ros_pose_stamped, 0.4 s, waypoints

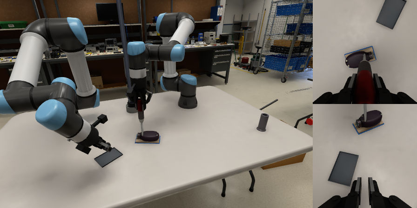R 555 -199 137, -38 41 -83, 74 67 0, 12. L 389 -13 218, 0 -1 -100, -62 -78 1, 30. Camera 1144 -149 581, -87 25 -43, 30 95 -4
right_pose: {position: {x: 0.5550, y: -0.1990, z: 0.1372}, orientation: {x: -0.390, y: -0.873, z: -0.117, w: 0.267}}
right_gripper: {position: 0.0123}
left_pose: {position: {x: 0.3891, y: -0.0134, z: 0.2176}, orientation: {x: 0.944, y: -0.330, z: 0.001, w: 0.005}}
left_gripper: {position: 0.0300}

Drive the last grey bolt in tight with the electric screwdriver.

right_pose: {position: {x: 0.5550, y: -0.1990, z: 0.1372}, orientation: {x: -0.390, y: -0.874, z: -0.116, w: 0.266}}
left_pose: {position: {x: 0.3893, y: -0.0135, z: 0.2103}, orientation: {x: 0.944, y: -0.330, z: 0.001, w: 0.006}}
left_gripper: {position: 0.0202}
